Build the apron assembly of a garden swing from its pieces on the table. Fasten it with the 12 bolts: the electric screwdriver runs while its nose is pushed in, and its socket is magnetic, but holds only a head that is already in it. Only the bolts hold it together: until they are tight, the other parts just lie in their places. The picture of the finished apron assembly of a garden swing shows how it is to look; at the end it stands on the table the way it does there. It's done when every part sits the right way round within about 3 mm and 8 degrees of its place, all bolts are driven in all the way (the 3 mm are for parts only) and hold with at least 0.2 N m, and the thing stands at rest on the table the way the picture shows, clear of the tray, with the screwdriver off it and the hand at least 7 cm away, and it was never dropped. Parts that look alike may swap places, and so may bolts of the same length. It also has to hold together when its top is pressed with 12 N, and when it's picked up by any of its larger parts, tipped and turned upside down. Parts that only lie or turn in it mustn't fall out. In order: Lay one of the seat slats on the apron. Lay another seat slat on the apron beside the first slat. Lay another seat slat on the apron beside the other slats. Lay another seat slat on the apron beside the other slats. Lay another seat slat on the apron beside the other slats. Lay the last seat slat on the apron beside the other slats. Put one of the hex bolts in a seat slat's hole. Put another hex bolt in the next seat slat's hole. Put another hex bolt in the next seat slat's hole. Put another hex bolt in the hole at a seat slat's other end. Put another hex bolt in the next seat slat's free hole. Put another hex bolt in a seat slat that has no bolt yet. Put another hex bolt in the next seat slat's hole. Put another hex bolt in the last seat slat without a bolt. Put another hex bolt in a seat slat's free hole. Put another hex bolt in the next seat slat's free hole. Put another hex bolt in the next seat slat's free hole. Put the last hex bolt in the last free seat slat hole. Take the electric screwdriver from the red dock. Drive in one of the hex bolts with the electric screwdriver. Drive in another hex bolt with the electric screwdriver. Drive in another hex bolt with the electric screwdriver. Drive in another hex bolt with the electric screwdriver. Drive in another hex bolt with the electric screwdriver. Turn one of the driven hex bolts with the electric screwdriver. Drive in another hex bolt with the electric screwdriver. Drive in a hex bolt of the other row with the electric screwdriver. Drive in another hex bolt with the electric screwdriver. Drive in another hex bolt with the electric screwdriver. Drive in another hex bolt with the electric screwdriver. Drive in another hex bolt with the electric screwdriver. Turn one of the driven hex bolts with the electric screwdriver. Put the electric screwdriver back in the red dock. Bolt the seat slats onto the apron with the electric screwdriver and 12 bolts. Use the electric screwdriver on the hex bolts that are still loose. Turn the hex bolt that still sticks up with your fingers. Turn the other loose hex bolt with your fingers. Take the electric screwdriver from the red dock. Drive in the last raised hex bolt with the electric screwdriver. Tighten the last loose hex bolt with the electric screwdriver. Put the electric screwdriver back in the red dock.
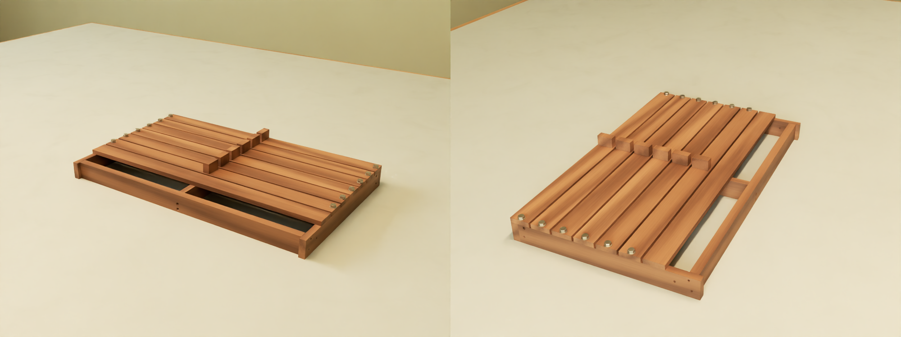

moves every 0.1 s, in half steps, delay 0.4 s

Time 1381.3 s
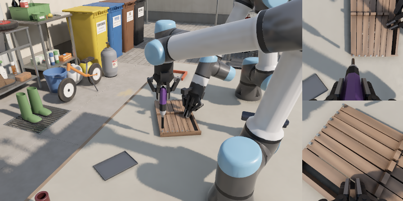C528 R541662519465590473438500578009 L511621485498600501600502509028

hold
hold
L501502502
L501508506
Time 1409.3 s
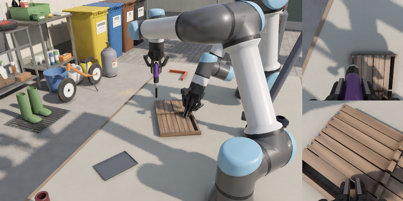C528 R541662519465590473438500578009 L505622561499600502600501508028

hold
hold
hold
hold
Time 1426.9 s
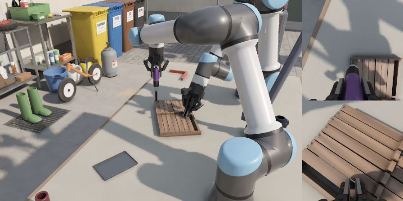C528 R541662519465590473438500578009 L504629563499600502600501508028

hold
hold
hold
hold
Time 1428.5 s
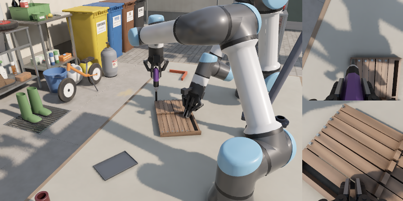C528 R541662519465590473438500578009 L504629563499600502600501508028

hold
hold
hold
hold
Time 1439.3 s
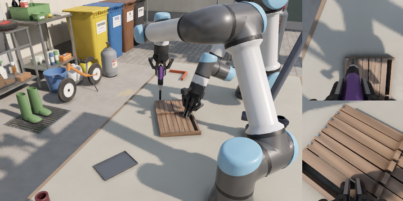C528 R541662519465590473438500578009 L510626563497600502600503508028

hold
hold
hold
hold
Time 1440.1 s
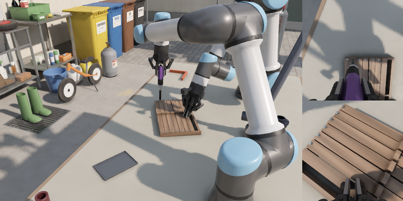C528 R541662519465590473438500578009 L510626563497600502600502508028

hold
hold
hold
hold
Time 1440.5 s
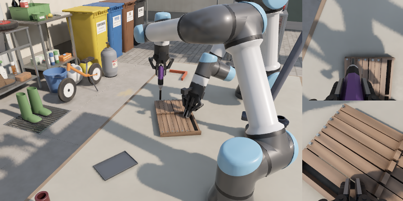C528 R541662519465590473438500578009 L511626564497600501600503508028

hold
hold
hold
hold
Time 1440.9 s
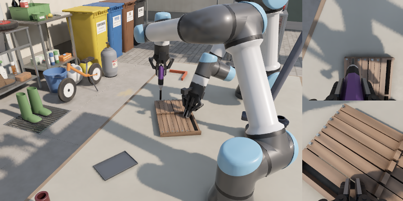C528 R541662519465590473438500578009 L511626564497600501600502508028

hold
hold
hold
hold
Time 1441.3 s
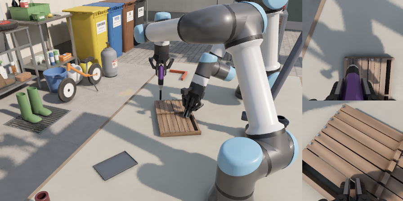C528 R541662519465590473438500578009 L511626564497600501600502508028

hold
hold
hold
hold
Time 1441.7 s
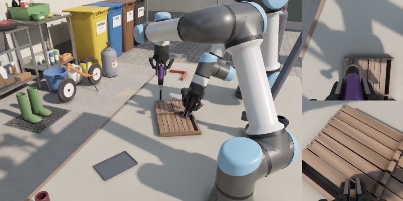C528 R541662519465590473438500578009 L511626564497600501600502508028

hold
hold
hold
hold
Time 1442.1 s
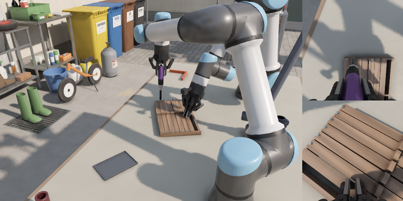C528 R541662519465590473438500578009 L511626564497600501600502508028

hold
hold
hold
hold
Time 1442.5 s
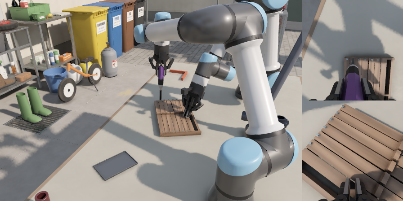C528 R541662519465590473438500578009 L511626564497600501600502508028

hold
hold
hold
hold
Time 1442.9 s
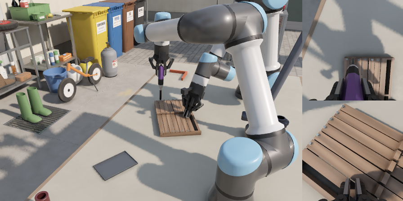C528 R541662519465590473438500578009 L511626564497600501600502508028

hold
hold
hold
hold
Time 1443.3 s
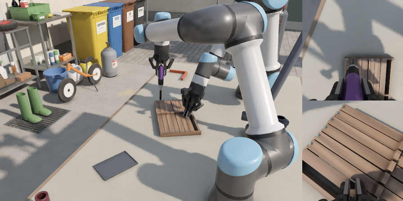C528 R541662519465590473438500578009 L511626564497600501600502508028

hold
hold
hold
hold
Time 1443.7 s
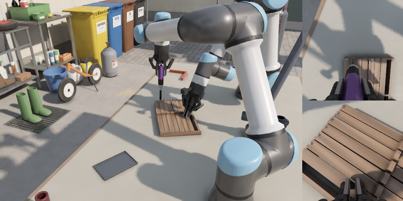C528 R541662519465590473438500578009 L511626564497600501600502508028

hold
hold
hold
hold
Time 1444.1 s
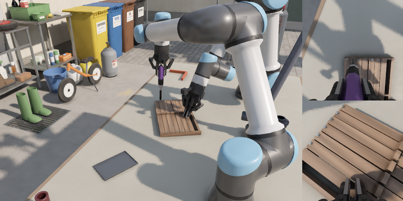C528 R541662519465590473438500578009 L511626564497600501600502508028

hold
hold
hold
hold
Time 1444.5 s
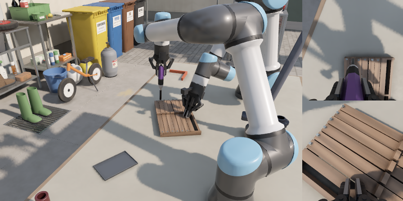C528 R541662519465590473438500578009 L511626564497600501600502508028

hold
hold
hold
hold
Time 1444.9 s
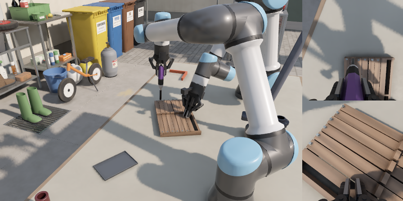C528 R541662519465590473438500578009 L511626564497600501600502508028

hold
hold
hold
hold
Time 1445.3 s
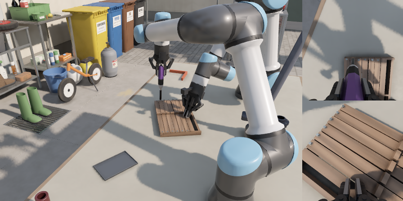C528 R541662519465590473438500578009 L511626564497600501600502508028

hold
hold
hold
hold
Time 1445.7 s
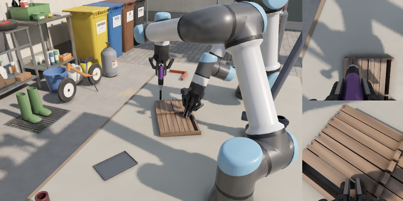C528 R541662519465590473438500578009 L511626564497600501600502508028

hold
hold
hold
hold
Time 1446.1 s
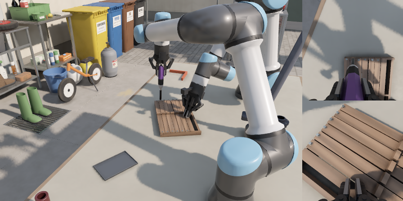C528 R541662519465590473438500578009 L511626564497600501600502508028

hold
hold
hold
hold
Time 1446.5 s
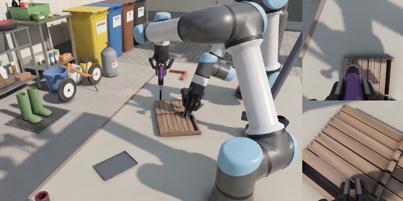C528 R541662519465590473438500578009 L511626564497600501600502508028

hold
hold
hold
hold
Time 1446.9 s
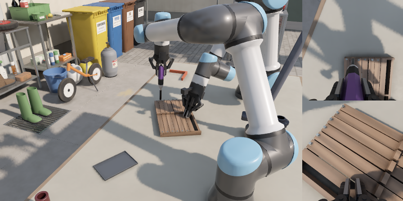C528 R541662519465590473438500578009 L511626564497600501600502508028

hold
hold
hold
hold
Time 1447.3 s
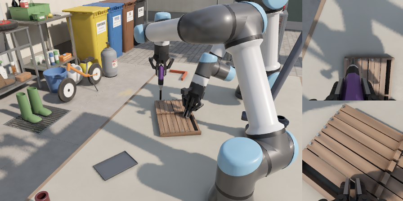C528 R541662519465590473438500578009 L511626564497600501600502508028

hold
hold
hold
L504508500
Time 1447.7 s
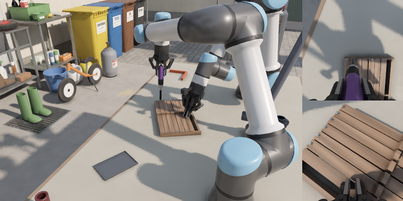C528 R541662519465590473438500578009 L511626564497600501600502508028

L504512500
L504514500
hold
L503514501
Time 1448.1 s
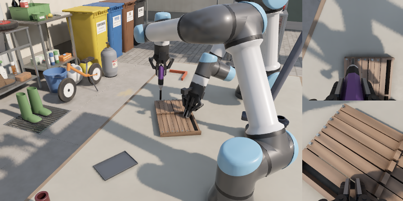C528 R541662519465590473438500578009 L511627564497600502600502508028

L503512501
L503514501
L504514500
hold
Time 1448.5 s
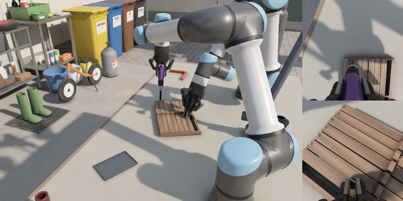C528 R541662519465590473438500578009 L511628564498600502600502508028

L504516500
hold
hold
L500516500
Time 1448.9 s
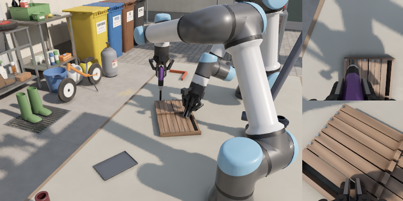C528 R541662519465590473438500578009 L511628564497600502600502508028

hold
L497516499
L497514499
L497516499
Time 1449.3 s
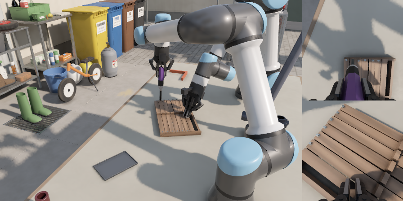C528 R541662519465590473438500578009 L511628564498600502600502508028

hold
hold
hold
hold
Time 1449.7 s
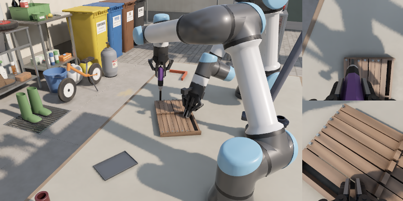C528 R541662519465590473438500578009 L510628564499600502600501508028

hold
hold
hold
hold
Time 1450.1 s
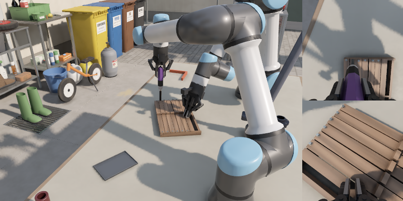C528 R541662519465590473438500578009 L510628564499600502600501508028

hold
L500514500
hold
L500516500
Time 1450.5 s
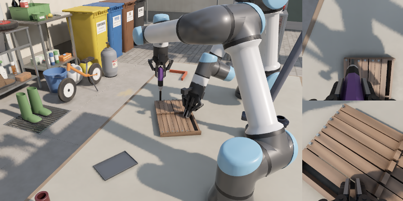C528 R541662519465590473438500578009 L510628564499600502600501508028

hold
hold
hold
hold
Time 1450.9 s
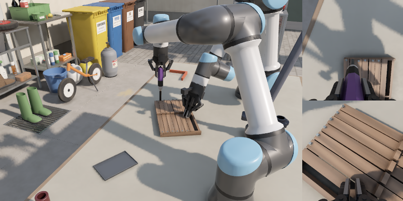C528 R541662519465590473438500578009 L510629564499600501600501508028

hold
hold
hold
hold
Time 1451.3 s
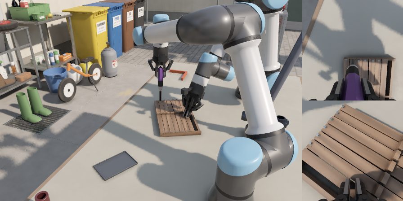C528 R541662519465590473438500578009 L510629564499600501600501508028

hold
L500516500
hold
hold
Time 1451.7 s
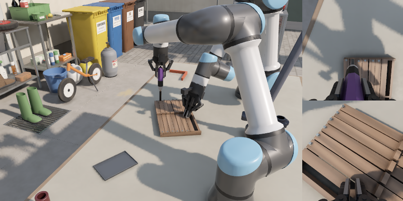C528 R541662519465590473438500578009 L510629564499600501600501508028

hold
hold
hold
hold
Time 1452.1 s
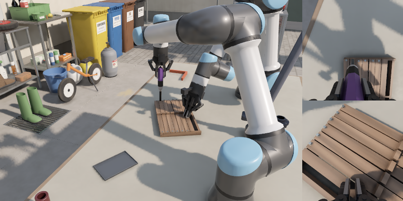C528 R541662519465590473438500578009 L510629564499600501600501508028

hold
hold
hold
hold
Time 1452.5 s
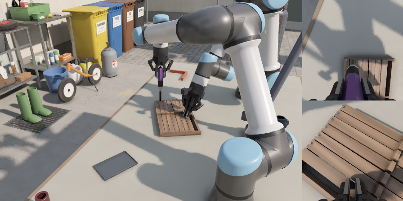C528 R541662519465590473438500578009 L510629564499600501600501508028

hold
hold
hold
hold
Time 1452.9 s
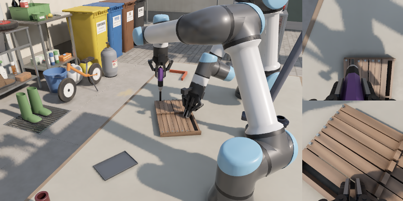C528 R541662519465590473438500578009 L510629564499600501600501508028

hold
hold
hold
hold
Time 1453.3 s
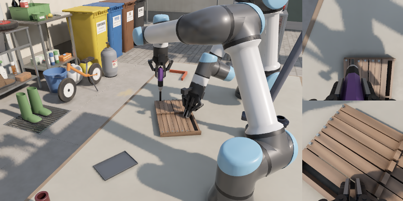C528 R541662519465590473438500578009 L510629564499600501600501508028

hold
hold
hold
hold
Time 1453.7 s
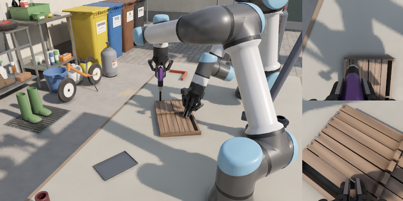C528 R541662519465590473438500578009 L510629564499600501600501508028

hold
hold
hold
hold
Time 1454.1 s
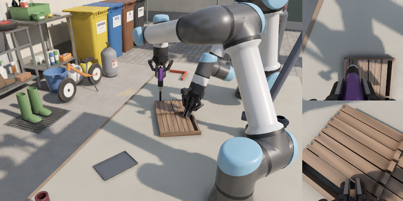C528 R541662519465590473438500578009 L510629564499600501600501508028

hold
hold
hold
hold
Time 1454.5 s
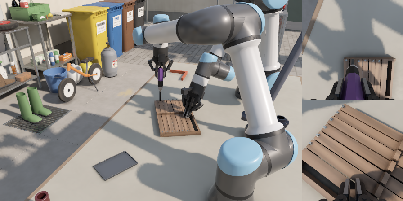C528 R541662519465590473438500578009 L510629564499600501600501508028

hold
hold
hold
hold
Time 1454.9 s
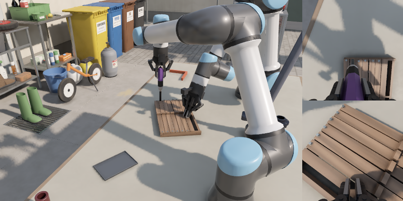C528 R541662519465590473438500578009 L510629564499600501600501508028

hold
L499512498
L499502498
L500490500
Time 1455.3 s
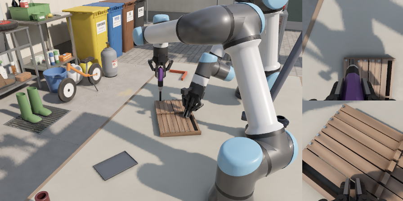C528 R541662519465590473438500578009 L510629564499600501600501508028

L500482500
L502480499
L504478500
L510488501
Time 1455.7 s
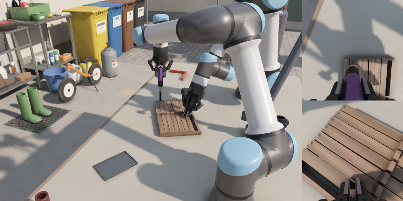C528 R541662519465590473438500578009 L510628564499600502600501508028

L522494502
L536498503
L540500503
L538502502
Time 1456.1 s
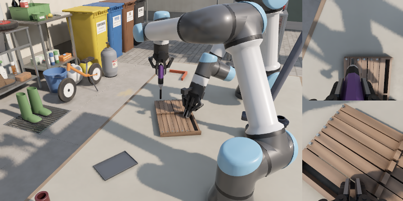C528 R541662519465590473438500578009 L511625564499600502600501508028

L524502503
L514502501
L504500500
hold
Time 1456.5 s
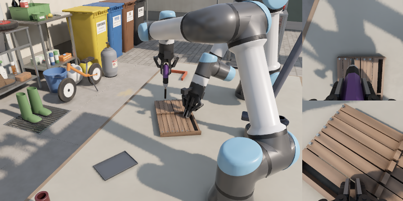C528 R541662519465590473438500578009 L519625564499600502600501508028

hold
L500498500
hold
hold
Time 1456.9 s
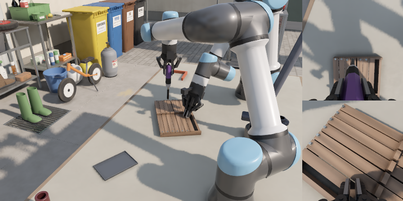C528 R541662519465590473438500578009 L521625564499600502600501508028

hold
hold
hold
hold
